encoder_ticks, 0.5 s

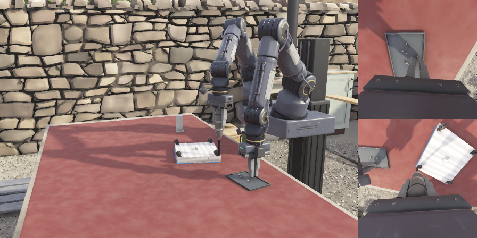R joints -51 62 -7 76 -9 57 32, 415 170 177, 1 1 -100, 33 -94 -1, 36. L joints 15 43 -24 110 -1 18 65, 371 389 27, 0 -1 -100, -100 -9 0, 9. Torso joints 546. Base. Camera 980 1454 531, -28 -93 -24, -96 29 -2
1473,2748,1964,2909,1951,2699,2415,36,2215,2540,1770,3305,2040,2253,2783,9,546,0,0,2048

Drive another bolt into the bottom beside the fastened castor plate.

1473,2750,1964,2915,1950,2687,2416,0,2214,2540,1769,3305,2040,2253,2783,10,545,0,0,2048
